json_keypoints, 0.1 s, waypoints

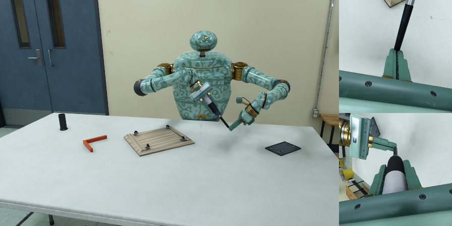R 539 42 197, 16 62 -77, 32 -77 -56, 31. L 564 137 96, -17 -66 -73, -97 25 -1, 2. Base. Camera 1825 -62 578, -95 -9 -30, -9 100 -2
{"right": {"points": [519.2, -32.6, 289.0, 530.7, 61.6, 211.3, 546.9, 22.4, 182.9]}, "left": {"points": [583.9, 216.5, 184.2, 553.6, 140.2, 96.1, 574.5, 134.7, 96.3]}, "base": [0.0, 0.0, 0.000]}

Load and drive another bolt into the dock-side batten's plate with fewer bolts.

{"right": {"points": [518.8, -32.0, 288.1, 535.6, 50.5, 202.0, 541.9, 35.1, 190.8]}, "left": {"points": [582.9, 215.1, 185.9, 553.2, 137.4, 98.8, 572.6, 132.3, 99.1]}, "base": [-0.3, -0.5, 0.000]}
